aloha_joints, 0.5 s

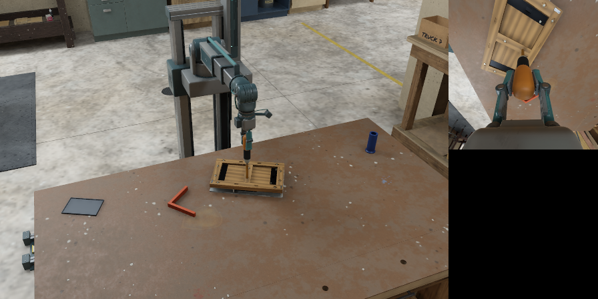R joints 3 97 121 121 1 -96 84, 748 -40 224, 1 1 -100, 100 4 1, 34. Torso joints 640. Base. Camera 2134 -568 1209, -79 25 -56, 31 95 -2
[0.061, 1.687, 0.121, 0.121, 0.011, -1.682, 1.474, 0.36, 0.640, 0.000, 0.000, 0.000]

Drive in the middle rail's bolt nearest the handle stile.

[0.052, 1.689, 0.121, 0.121, -0.001, -1.681, 1.482, 0.00, 0.640, 0.000, 0.000, 0.000]
